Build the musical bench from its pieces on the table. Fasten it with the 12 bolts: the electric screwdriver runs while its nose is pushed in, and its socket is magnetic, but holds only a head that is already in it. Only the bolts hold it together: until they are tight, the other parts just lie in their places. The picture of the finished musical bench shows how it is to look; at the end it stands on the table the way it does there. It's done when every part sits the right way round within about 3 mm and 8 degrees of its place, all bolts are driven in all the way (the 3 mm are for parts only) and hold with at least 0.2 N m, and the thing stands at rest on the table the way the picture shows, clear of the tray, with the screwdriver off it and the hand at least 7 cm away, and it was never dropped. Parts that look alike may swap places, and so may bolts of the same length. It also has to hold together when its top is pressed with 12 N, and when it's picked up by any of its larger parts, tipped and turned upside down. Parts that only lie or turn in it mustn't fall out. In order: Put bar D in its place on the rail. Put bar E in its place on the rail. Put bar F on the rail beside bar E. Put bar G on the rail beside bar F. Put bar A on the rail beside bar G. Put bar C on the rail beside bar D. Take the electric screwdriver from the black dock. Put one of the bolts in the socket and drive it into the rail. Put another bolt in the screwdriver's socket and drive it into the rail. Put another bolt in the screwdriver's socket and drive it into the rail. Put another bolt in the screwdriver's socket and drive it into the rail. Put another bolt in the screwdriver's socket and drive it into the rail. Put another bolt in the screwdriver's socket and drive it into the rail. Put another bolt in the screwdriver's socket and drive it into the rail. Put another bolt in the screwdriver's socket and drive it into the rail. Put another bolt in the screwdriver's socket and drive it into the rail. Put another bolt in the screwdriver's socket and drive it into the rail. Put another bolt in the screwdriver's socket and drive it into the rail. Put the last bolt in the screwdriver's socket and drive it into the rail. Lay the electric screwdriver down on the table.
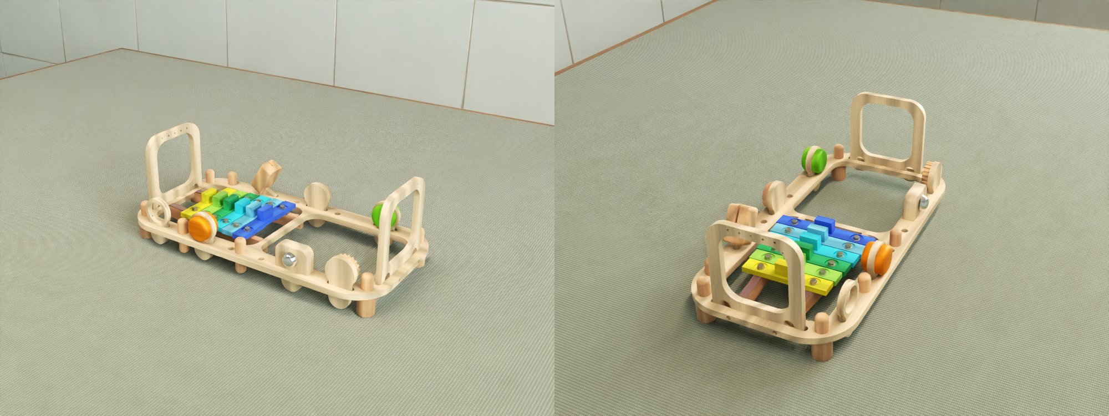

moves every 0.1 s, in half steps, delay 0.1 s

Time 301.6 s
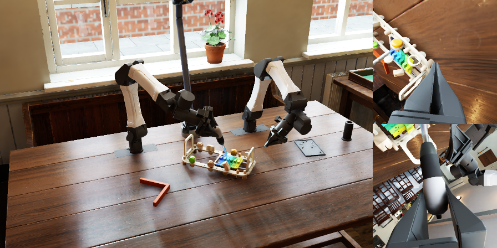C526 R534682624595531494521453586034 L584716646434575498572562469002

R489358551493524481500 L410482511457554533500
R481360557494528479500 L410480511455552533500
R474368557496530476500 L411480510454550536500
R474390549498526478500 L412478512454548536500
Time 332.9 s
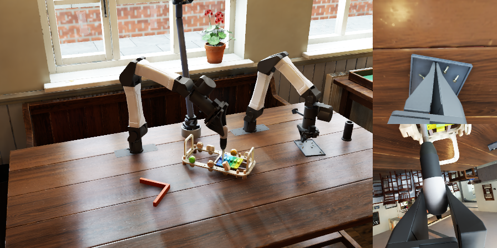C526 R541687624577555468542495591034 L639731683494599509599505510002

R464560512512502528500
R477544513510502520500
R483526505508502512500
R487512499505502505500
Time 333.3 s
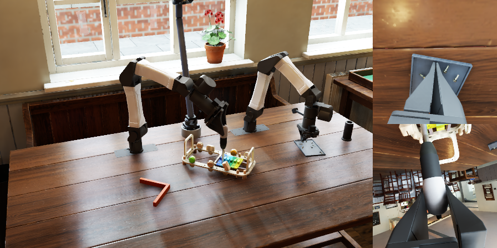C526 R541686623577555467542494590034 L638730683494599509599505510002

R488502495505502496500
R482500488509502489500
R474498482514502484500
R469496479515502479500
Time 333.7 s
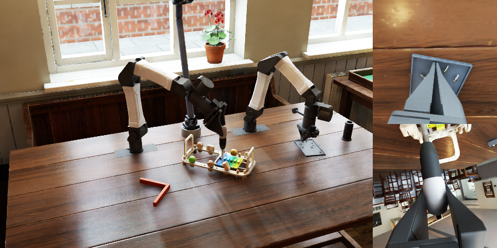C526 R539686621580552469542488590034 L638730683494599509599505510002

R467496478516502477500
R467496478516502475500
R467496478514502475500
R467498478513500473500
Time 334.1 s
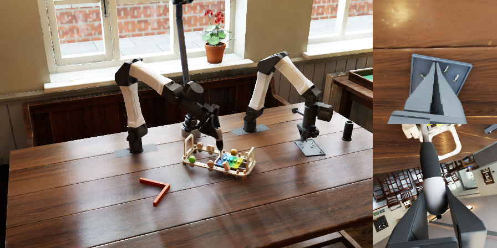C526 R534686618586544474540474588034 L638730683494599509599505510002

R465500479513500473500 L501488496498502499500
R465500479511498472500 L493474483494508502500
R467496480509498473500 L479462470491514507500
R474488480507498473500 L460456455485526514500
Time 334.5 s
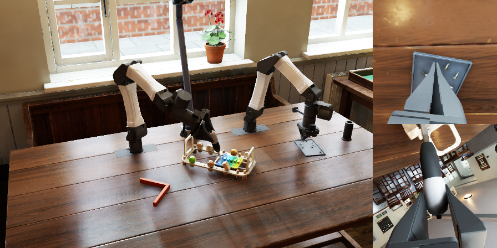C526 R528688615592533478534461586034 L637727681493599507600507506002

R481476483502498477500 L438458442481536522500
R492460486495496481500 L419470431478544531500
R499448490489496484500 L402482423477550536500
R502444493 L389488421473552537500
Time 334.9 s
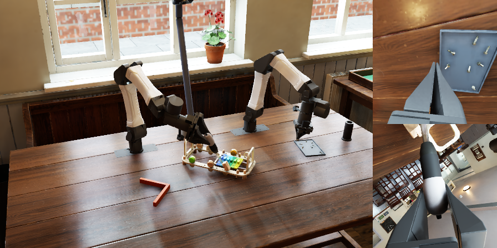C526 R525688612594527480531456584034 L625723670477597499596522481002

R503436495 L381490423471552539500
R504420501490498486500 L380486427471552539500
R508402512490500486500 L378482434474552540500
R512384530490504486500 L374480442474550540500
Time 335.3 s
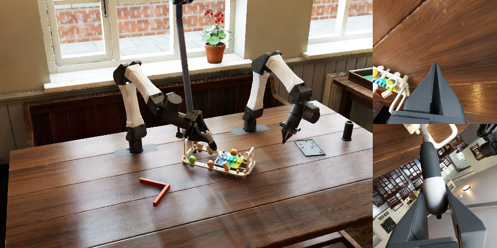C526 R524684613594527480531455584034 L607721658457590493580535451002

R518372551492506486500 L368478452474548542500
R525366574494510485500 L363474463474546542500
R522368587498512484500 L361470472475546544500
R514374594499512482500 L361468478477544544500
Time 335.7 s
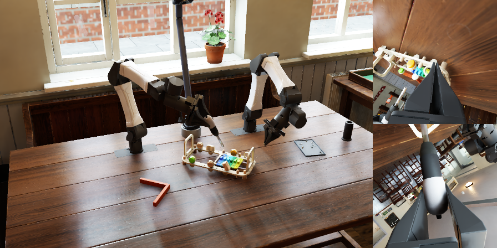C526 R527668625593527475536454581034 L582716649432573497548542423002

R504386588499512482500 L363464486477542546500
R499406573497510480500 L365460494479540545500
R502426551497506480500 L376458501481536543500
R506442529 L392458507484528538500
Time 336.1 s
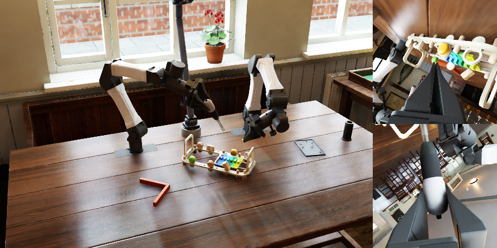C526 R527661637591527470540451577034 L562711648417555506520540411002

R510448512 L411458508488522530500
L434458502491514519500
L455462496
L474472495
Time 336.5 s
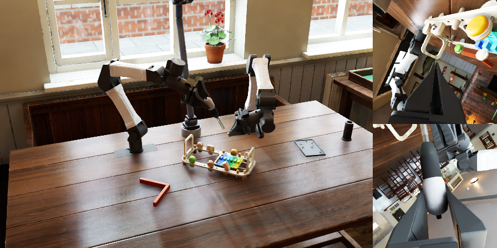C526 R527660639591527470540451577034 L547703649410541514502535406002

L484480496499500502500
hold
hold
hold
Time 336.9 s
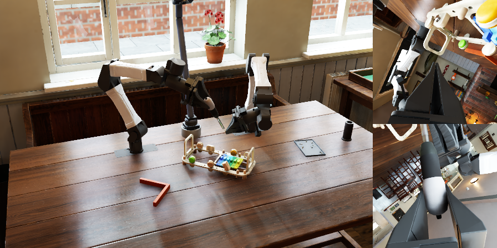C526 R527660639591527470540451577034 L545702648410541514501536407002

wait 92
L498492499
L498490499496502499500
L494488502
L496486501496502499500
L496488501
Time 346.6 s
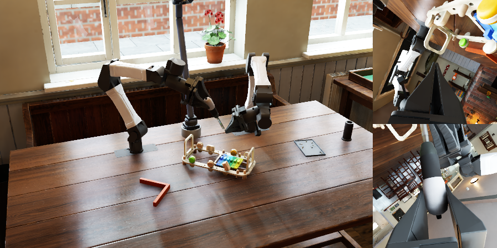C526 R527660639591527470540451577034 L545700649410541514501534406002

L496490501
L496492499
R506450500 L497492497
R506452500 L497492497
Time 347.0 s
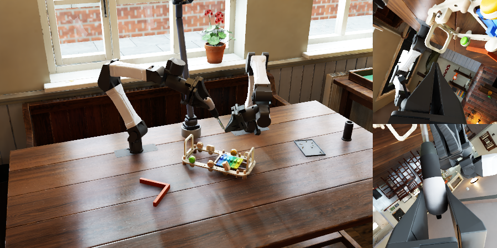C526 R527660639591527469541451577034 L544699648410541514500534406002

R506454500
R506458500495500483500 L498494499
R506462500496500485500 L496492499498500501500
R507464502496500487500 L494492500497500503500
R505466503 L491492498
